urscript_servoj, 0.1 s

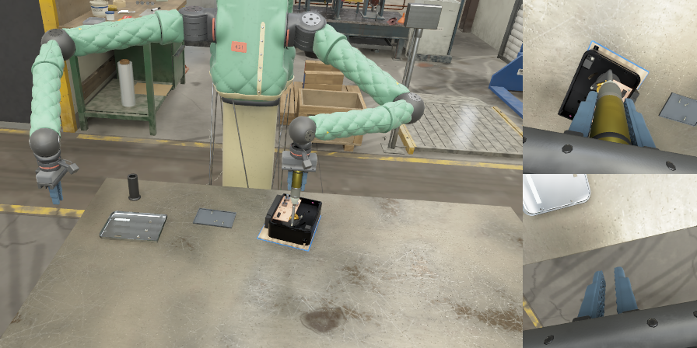R joints 84 61 -104 81 -90 71 -70, 826 -576 171, 0 0 -100, 100 0 0, 14. L joints 63 47 -71 108 72 -94 57, 737 206 229, 0 0 -100, 0 -100 0, 34. Torso joints 800. Base. Camera 2036 102 1041, -86 -1 -51, -4 100 5
servoj([1.4669, 1.0733, -1.8083, 1.4141, -1.5738, 1.2333, -1.2185]) # right
rq_move(223) # right
servoj([1.1020, 0.8126, -1.2470, 1.8824, 1.2534, -1.6340, 1.0029]) # left
rq_move(177) # left
set_torso([0.800])
set_base([0.000, 0.000, 0.0000])

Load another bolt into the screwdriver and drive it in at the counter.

servoj([1.1020, 0.8120, -1.2469, 1.8814, 1.2548, -1.6346, 1.0024]) # left
rq_move(252) # left
